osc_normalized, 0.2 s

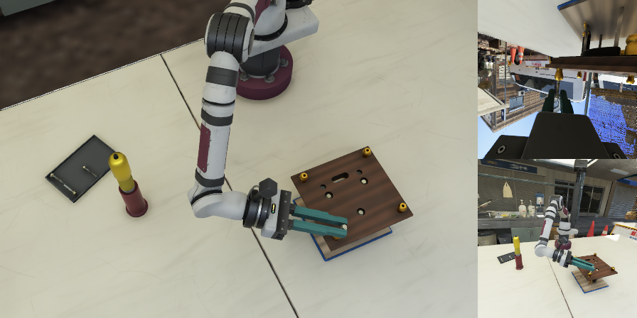R 491 -87 157, 55 82 -17, -83 56 1, 11. Camera 719 -395 1005, -45 21 -87, 43 90 0

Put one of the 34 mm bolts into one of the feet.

[-0.007, -0.014, -0.011, 0.108, -0.074, 0.007, 1.00]
